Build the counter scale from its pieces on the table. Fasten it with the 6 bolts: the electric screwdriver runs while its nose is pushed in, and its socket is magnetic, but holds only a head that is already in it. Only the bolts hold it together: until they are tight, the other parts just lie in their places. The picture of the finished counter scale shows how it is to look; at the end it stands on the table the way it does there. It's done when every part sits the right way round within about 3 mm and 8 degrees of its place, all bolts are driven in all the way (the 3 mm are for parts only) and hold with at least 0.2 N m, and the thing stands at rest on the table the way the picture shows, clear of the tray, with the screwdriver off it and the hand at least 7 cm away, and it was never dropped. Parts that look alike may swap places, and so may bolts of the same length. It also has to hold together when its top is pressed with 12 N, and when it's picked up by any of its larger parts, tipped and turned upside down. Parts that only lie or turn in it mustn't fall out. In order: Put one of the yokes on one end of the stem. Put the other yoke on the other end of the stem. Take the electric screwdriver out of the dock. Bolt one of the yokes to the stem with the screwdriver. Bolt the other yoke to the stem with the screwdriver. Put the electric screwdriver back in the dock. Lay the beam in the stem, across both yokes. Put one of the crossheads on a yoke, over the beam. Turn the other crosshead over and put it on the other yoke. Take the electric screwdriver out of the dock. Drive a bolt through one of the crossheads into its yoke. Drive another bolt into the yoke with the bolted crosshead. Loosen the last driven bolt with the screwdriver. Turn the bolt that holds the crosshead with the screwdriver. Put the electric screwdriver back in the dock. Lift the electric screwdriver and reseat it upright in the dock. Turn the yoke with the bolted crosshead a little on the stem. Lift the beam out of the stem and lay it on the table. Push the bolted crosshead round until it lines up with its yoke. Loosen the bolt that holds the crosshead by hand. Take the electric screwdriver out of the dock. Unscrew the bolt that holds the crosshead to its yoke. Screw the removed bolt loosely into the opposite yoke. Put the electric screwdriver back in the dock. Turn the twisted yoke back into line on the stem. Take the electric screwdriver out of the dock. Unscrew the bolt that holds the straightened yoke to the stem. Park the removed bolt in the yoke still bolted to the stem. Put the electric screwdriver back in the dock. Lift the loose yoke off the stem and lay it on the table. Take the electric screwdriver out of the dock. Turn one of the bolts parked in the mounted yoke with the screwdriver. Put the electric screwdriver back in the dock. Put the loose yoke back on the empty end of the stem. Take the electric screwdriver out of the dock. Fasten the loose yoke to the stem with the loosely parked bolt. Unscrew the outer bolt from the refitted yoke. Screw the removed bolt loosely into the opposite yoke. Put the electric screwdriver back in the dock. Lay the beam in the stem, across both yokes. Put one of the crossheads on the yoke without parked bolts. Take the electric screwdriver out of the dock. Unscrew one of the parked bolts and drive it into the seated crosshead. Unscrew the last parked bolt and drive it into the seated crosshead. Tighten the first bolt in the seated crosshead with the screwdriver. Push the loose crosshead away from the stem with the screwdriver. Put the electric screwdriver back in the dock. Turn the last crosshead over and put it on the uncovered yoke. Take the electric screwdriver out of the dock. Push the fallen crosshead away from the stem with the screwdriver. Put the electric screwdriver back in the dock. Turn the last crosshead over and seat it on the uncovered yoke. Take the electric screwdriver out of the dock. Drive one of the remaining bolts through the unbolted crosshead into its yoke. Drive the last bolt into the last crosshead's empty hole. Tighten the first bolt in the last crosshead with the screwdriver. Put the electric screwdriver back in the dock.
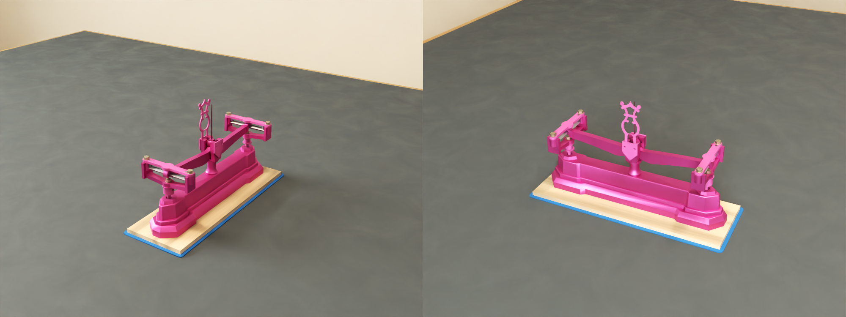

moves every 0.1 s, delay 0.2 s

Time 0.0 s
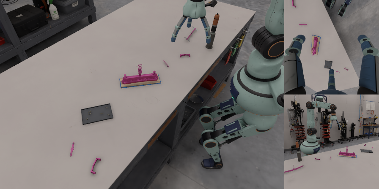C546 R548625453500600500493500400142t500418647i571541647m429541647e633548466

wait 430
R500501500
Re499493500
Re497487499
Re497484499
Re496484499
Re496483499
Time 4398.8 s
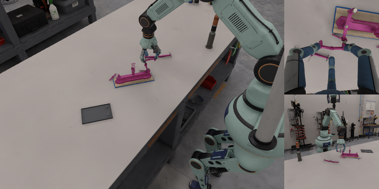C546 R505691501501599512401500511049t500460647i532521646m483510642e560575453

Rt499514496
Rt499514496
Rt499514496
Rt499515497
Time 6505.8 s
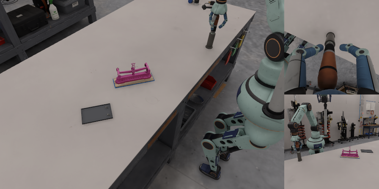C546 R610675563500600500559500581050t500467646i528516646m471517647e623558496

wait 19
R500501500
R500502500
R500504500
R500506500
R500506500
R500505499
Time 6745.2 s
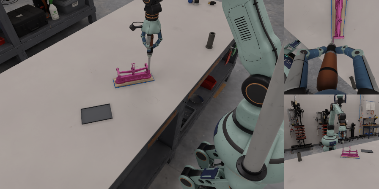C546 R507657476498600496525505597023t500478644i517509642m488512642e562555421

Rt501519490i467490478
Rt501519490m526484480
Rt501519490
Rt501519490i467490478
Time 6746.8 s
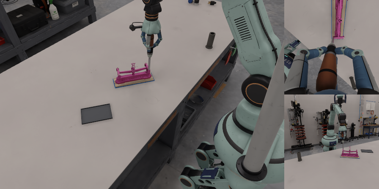C546 R507657476498600496525505597022t500478644i514510642m488515641e561556421

Rt501520489
Rt501520489m525478479
Rt501520489i473493482
Rt501520489
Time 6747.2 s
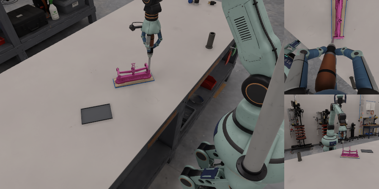C546 R507657476498600496525505597022t500478644i512510642m486514642e561556421

Rt501521489m525478479
Rt501521489i473493482
Rt501521489m525478479
R500498500t501521488i474493483
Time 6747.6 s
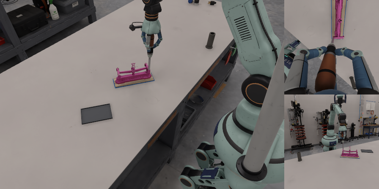C546 R507657476498600496525505597022t500478644i512511642m486513642e561555421

Rt501522488
Rt501522488i477492484
Rt501522488i478491485
Rt501522488
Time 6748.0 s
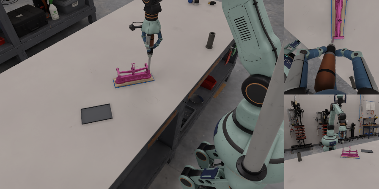C546 R507657476498600496525505597022t500478644i509513641m485512642e561556421

Rt501522488i479490485m526478478
Rt501522488
Rt501522488
Ri479490486
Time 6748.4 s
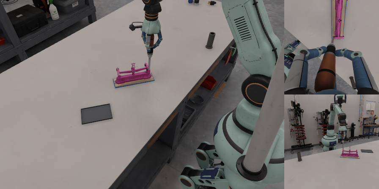C546 R507657476498600496525505597022t500478644i509513641m485512642e561556421

Ri480489486
hold
Rm526478478
Ri480489486
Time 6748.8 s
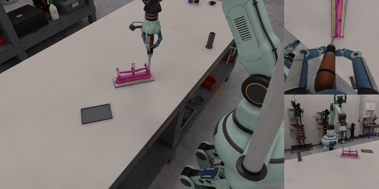C546 R507657476498600496525505597022t500477644i510512641m485512642e561556421

hold
hold
Ri481488486m526478478
hold
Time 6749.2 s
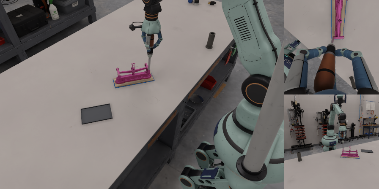C546 R507657476498600496525505597022t500477644i510512641m485511642e561556421

Rt500523487
Rm525478478
Ri481488487m525477478
Ri482488487
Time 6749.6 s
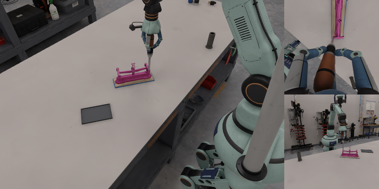C546 R507657476498600496525505597022t500477644i510511641m485511642e561556421

Rt500524487
hold
Ri482488487
Ri483488487
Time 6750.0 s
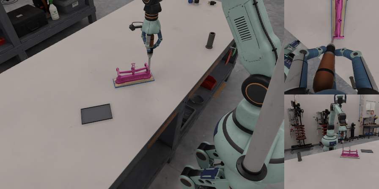C546 R507657476498600496525505597022t500476645i510511641m484510642e561556421

hold
Ri483487488
hold
Rt500525486i484487488m525477477
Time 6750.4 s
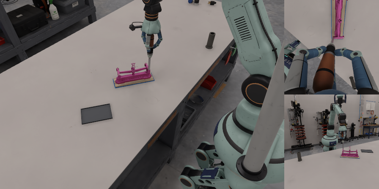C546 R507657476498600496525505597022t500476645i510510641m484510642e561556421

hold
hold
hold
Ri485487489
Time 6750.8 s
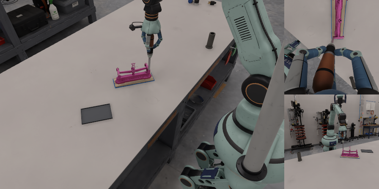C546 R507657476498600496525505597022t500476645i510510641m484510642e561555421

hold
hold
Rt499526485
Ri486488489
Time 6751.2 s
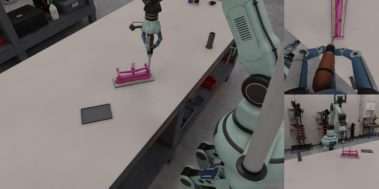C546 R507657476498600496525505597022t500476645i510509642m485510642e561555421

Rt499527485
Rt499527485
Rt499527485i486487490
Rt499527485i487487490
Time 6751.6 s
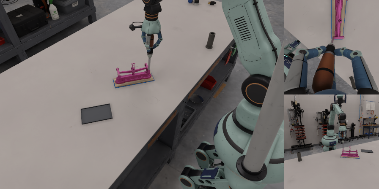C546 R507657476498600496525505597022t500476645i511509642m485510642e561555421

hold
Rt499527484
Rt499528484
Rt499528484
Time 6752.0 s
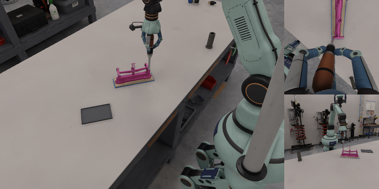C546 R507657476498600496525505597022t500475645i511509642m485510642e561555421

Rt499528484i488487491
Rt499527484
Rt499527484m524477477
Rt499527484
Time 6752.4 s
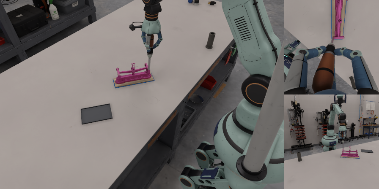C546 R507657476498600496525505597022t500475645i511509642m485510642e561555421

Rt499528484i488488491
Rt499528484m524477477
Rt499528484i489488492
Rt499528484
